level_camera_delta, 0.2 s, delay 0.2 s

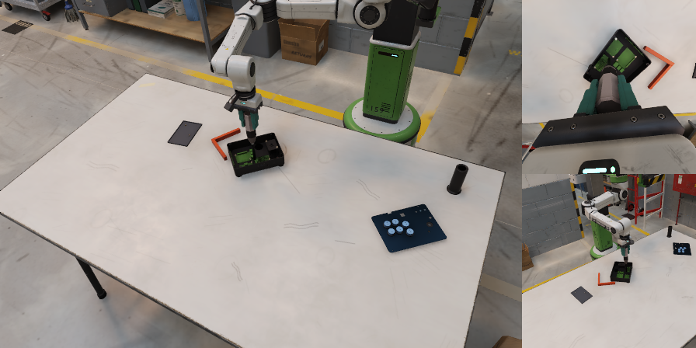R -124 918 1115, 0 100 0, -91 0 42, 33. Base. Camera 1897, -7 73 68, 100 9 0

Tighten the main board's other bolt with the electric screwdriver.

R496498503498500497467
